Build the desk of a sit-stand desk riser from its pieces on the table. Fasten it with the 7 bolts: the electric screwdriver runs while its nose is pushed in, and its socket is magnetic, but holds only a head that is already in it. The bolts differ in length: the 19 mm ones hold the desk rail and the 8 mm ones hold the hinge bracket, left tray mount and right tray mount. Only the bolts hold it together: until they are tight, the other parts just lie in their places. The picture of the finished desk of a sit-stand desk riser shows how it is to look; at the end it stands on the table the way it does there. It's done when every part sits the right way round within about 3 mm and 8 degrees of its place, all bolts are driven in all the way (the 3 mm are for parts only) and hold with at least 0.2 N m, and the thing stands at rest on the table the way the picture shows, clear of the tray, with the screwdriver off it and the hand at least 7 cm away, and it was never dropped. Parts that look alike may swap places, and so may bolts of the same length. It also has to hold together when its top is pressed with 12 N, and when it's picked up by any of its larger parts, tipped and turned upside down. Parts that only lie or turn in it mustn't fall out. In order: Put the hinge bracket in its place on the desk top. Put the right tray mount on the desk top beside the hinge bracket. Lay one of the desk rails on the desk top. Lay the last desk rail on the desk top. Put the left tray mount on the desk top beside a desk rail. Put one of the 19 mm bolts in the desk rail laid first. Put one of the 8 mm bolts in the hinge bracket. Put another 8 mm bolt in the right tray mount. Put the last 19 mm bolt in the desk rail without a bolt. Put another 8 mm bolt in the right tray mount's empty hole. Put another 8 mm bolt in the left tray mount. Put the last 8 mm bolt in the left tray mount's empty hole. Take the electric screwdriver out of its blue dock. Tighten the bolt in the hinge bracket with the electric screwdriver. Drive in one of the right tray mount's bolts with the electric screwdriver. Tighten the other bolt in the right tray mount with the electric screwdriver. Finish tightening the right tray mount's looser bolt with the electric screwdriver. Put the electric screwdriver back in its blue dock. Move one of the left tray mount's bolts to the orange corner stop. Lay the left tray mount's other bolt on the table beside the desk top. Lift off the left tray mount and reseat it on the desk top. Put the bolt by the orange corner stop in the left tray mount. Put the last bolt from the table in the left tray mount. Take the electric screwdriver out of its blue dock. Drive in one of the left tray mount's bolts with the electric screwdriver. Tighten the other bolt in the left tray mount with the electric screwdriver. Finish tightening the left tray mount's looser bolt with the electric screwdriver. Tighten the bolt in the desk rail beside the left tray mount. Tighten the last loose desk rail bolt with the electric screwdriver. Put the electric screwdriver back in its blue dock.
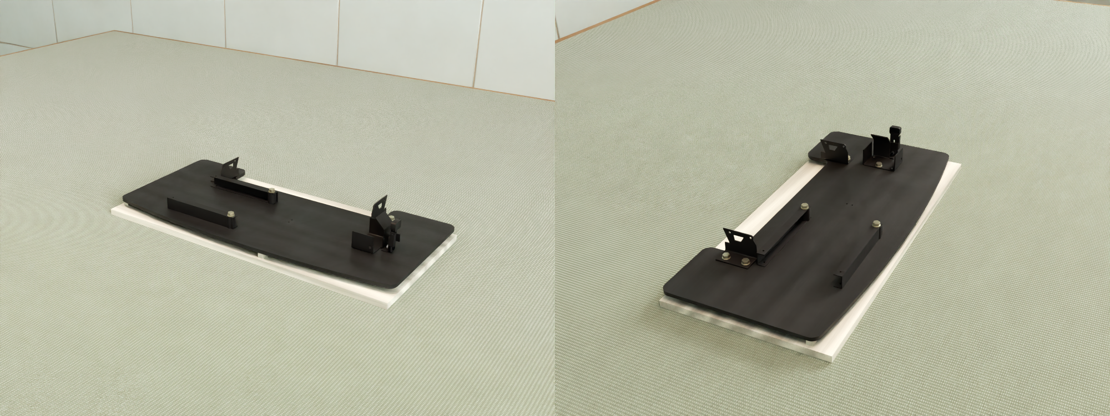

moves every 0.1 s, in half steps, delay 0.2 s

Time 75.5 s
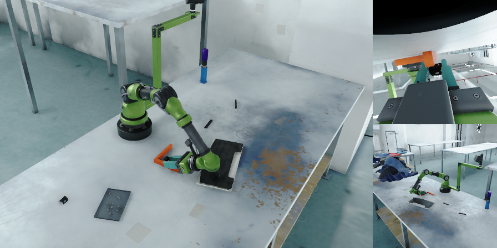C534 R483739535423541549447500415029e482664542

hold
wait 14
R500500500500500500509
R500502503e494502495
hold
R501504501499500499500
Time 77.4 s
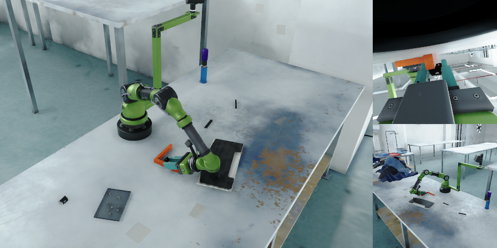C534 R483740535423541548447500415029e482664542

R501508499497500494500
R501508499494500489500
R501508496491500486500
R501508496492500485509
R501508499492500485500
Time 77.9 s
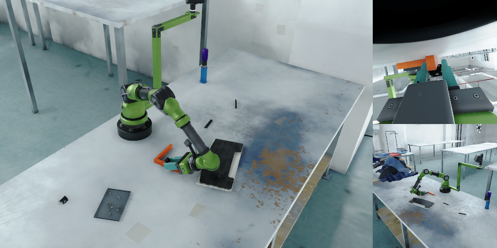C534 R484741535425546547447500415029e479663541

R503506500494500489500
R501502499495500493500
hold
hold
hold
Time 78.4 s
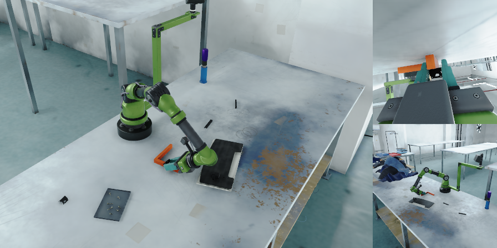C534 R484743535430556544447500415029e475659540

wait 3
R500502500500500500514
R500502500500500500504
hold
hold
R500500500
hold
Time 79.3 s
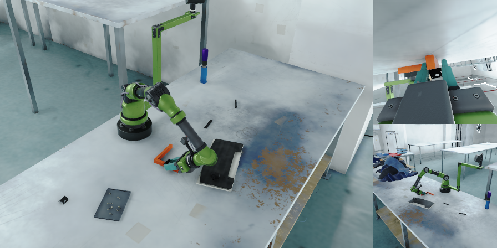C534 R484743535430556544447500415033e475659540

R500498500
R500494500
R500484500
R500470500
R500458500
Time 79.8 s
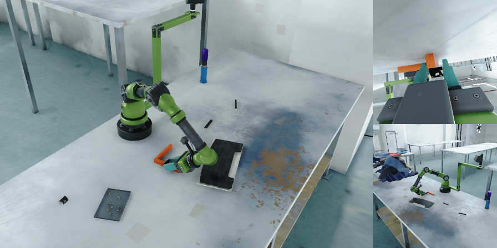C534 R484742535430556544447501415033e474659541

R500448500
R500450500
R500464500
R500480500
hold
